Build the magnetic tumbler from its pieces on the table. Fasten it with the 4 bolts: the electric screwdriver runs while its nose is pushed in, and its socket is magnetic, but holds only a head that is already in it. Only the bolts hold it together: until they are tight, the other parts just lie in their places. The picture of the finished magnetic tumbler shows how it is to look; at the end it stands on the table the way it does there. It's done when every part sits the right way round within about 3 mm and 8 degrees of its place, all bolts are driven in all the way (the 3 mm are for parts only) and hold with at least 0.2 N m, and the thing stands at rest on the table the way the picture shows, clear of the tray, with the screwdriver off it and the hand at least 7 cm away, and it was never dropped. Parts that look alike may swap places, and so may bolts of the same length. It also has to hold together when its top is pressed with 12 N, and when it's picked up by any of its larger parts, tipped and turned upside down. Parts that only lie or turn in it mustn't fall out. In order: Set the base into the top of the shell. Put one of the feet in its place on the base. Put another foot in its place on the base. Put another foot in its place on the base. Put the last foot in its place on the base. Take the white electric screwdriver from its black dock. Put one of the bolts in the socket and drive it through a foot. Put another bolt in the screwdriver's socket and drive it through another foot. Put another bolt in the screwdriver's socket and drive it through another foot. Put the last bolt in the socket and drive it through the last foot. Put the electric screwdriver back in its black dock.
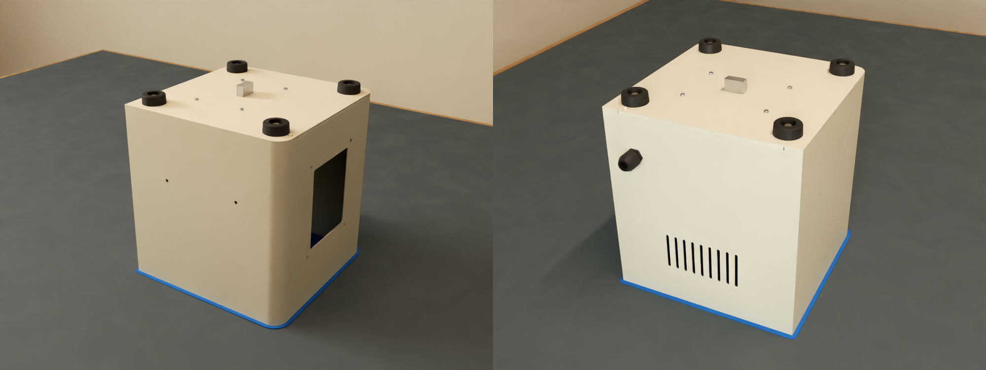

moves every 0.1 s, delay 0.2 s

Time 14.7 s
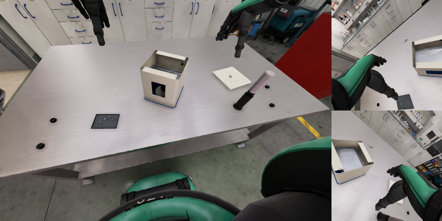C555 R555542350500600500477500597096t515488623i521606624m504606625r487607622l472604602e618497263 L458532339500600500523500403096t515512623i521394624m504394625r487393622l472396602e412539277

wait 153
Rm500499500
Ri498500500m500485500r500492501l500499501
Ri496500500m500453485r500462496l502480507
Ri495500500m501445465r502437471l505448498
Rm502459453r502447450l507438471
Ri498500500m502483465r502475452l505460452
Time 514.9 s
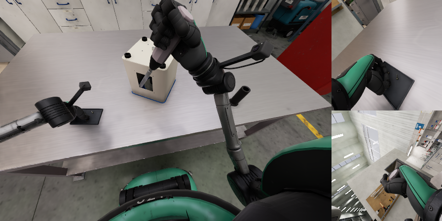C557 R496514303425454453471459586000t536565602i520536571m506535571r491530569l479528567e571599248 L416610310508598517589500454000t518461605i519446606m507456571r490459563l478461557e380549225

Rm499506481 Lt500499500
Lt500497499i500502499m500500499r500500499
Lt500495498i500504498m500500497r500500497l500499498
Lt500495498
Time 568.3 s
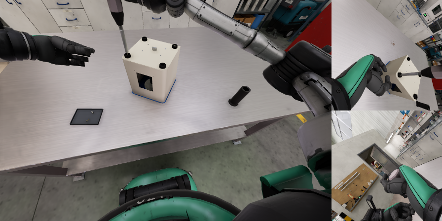C557 R453508343408495461463483591000t536565602i520536571m506535571r491530568l479528567e581538307 L446552338591533524538454420004t517467607i518439608m506457574r490460566l478461559e378536228

hold
hold
hold
hold
Rr498509478
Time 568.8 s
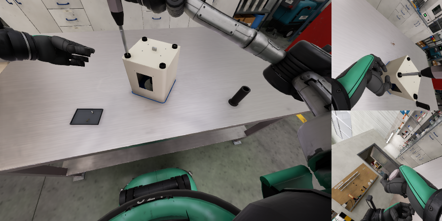C557 R453508343408495461463483591000t536565602i520536571m506535571r491530568l479528567e581537307 L446552338591533524538454420004t517467607i518439608m506457574r490460566l478461559e378536228

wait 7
Rm500507484
Rr499509478
hold
hold
hold
hold
Rl498512479
hold
hold
hold
hold
R500498500
hold
R500497500
hold
R500498499
hold
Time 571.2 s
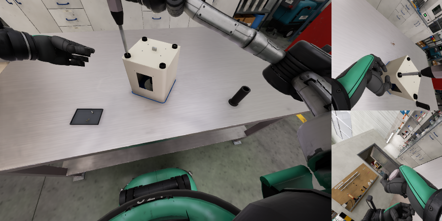C557 R453507343408495461463483591000t536565602i520536571m506535571r491530568l479528567e581537307 L446552338591533524538454420004t517467607i518439608m506457574r490460566l478461559e378536228

R500499499
R500500499
Rm499507484r498509478
R500500500
R500500500
hold
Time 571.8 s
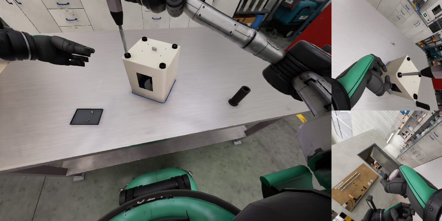C557 R453508343408495461463483591000t536565602i520536571m505535571r491530568l479528567e581537307 L446552338591533524538454420004t517467607i518439608m506457574r490460566l478461559e378536228

R501500499
R501500499
R500501499
hold
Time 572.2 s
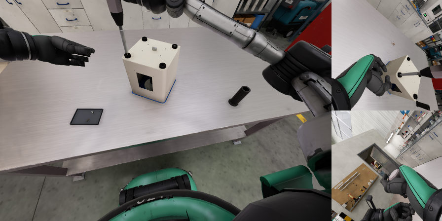C557 R453508343408495461463483591000t536565602i520536571m505535571r491530568l479528567e581538307 L446552338591533524538454420004t517467607i518439608m506457574r490460566l478461559e378536228

R500500499
Rr499509478
R501500499m500507484
R501500499
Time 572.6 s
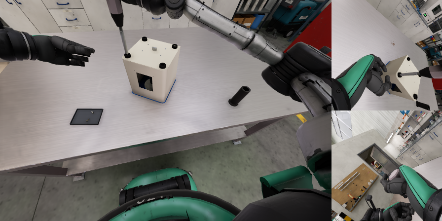C557 R453509343408495461463483591000t536565602i520536571m505535571r491530568l479528567e581538307 L446552338591533524538454420004t517467607i518439608m506457574r490460566l478461559e378536228

hold
R500499499
hold
hold
Rt497507495
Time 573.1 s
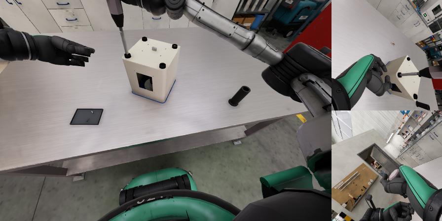C557 R453509343408495461463483591000t536565602i520536571m506535571r491530568l479528567e581538307 L446552338591533524538454420004t517467607i518439608m506457574r490460566l478461559e378536228

hold
hold
Rt497507496
hold
hold
Rl499513478
hold
hold
hold
Rm499507484
Rt498507496
Rl498513479
Rr498509478
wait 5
Rm500507484
Rl498512479
Rr499509478
R500498500
hold
R501497500
R501498499
R501498498
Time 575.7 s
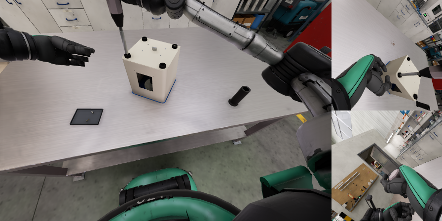C557 R453508343408495461463483591000t536565602i520536571m506535571r491530568l479528567e581538307 L446552338591533524538454420004t517467607i518439608m506457574r490460566l478461559e378536228

hold
hold
R500500499
hold
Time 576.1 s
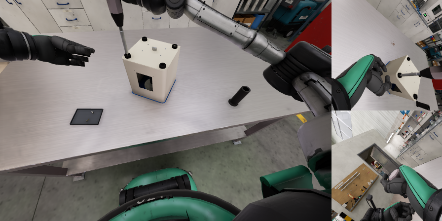C557 R453508342408495461463483591000t536565602i520536571m506535571r491530568l479528567e581538307 L446552338591533524538454420004t517467607i518439608m506457574r490460566l478461559e378536228

R501500499
R501500500
R500500500
hold
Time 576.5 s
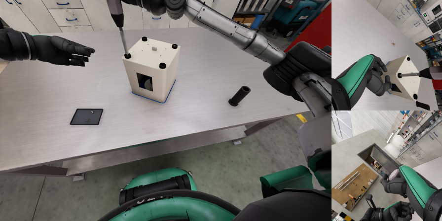C557 R453509342408495461463483591000t536565602i520536571m506535571r491530568l479528567e581538307 L446552338591533524538454420004t517467607i518439608m506457574r490460566l478461559e378536228

R500500499
R500500499l498513479
R500500500
R500500500
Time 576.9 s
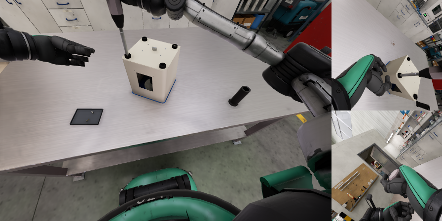C557 R453509342408495461463483591000t536565602i520536571m506535571r491530568l479528567e581538307 L446552338591533524538454420004t517467607i518439608m506457574r490460566l478461559e378536228

R501500500m499507484
R500499499
R500498500
hold
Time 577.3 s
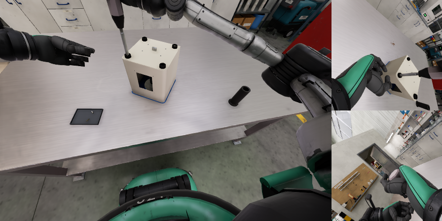C557 R453509342408495461462483591000t536565602i520536571m505535571r491530568l479528567e581539307 L446552338591533524538454420004t517467607i518439608m506457574r490460566l478461559e378536228

hold
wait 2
Ri500507482
Rr498509478
Rm500507484
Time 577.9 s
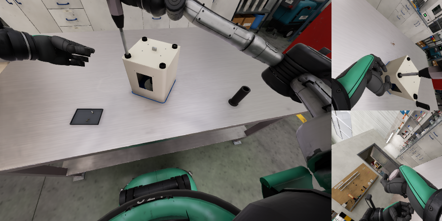C557 R453509343408495461463483591000t536565602i519536571m506535571r491530568l479528567e581539307 L446552338591533524538454420004t517467607i518439608m506457574r490460566l478461559e378536228

hold
hold
hold
hold
hold
Ri501506482
hold
Rr499509478
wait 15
Rm499507484
hold
hold
hold
Ri501506482l499513480
hold
hold
hold
Rl498513480
Rm500507484
hold
hold
hold
hold
hold
Rl498512480
hold
hold
hold
R501500499
R501502499
R500503499
R499503500
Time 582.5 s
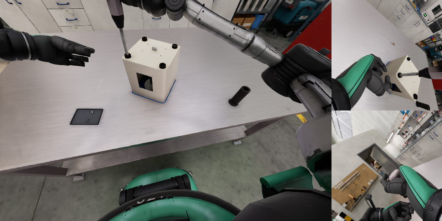C557 R453509342408495461463483591000t536565602i520536571m506535571r491530568l479528567e581539307 L446552338591533524538454420004t517467607i518439608m506457574r490460566l478461559e378536228

R500504500
hold
Rl498512479
R500503501r498509478
